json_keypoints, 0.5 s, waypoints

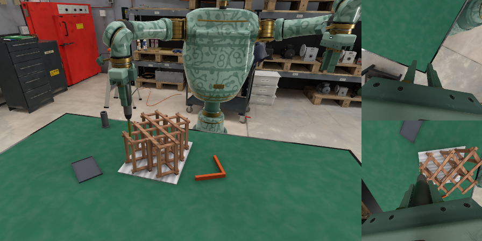R 549 -410 341, 0 2 -100, -99 17 0, 34. L 465 335 446, 0 0 -100, -100 5 0, 26. Base. Camera 1241 -232 628, -88 2 -47, 2 100 2
{"right": {"points": [548.5, -412.2, 461.3, 575.6, -414.0, 341.4, 522.3, -405.1, 341.4]}, "left": {"points": [464.9, 334.9, 566.3, 442.0, 336.3, 446.3, 488.3, 334.2, 446.4]}, "base": [0.0, 0.0, 0.000]}

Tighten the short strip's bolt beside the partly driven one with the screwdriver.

{"right": {"points": [548.6, -413.3, 461.3, 571.0, -414.2, 341.3, 527.1, -407.1, 341.3]}, "left": {"points": [464.4, 335.1, 566.4, 441.6, 336.4, 446.4, 487.9, 334.3, 446.5]}, "base": [0.1, 0.1, 0.000]}
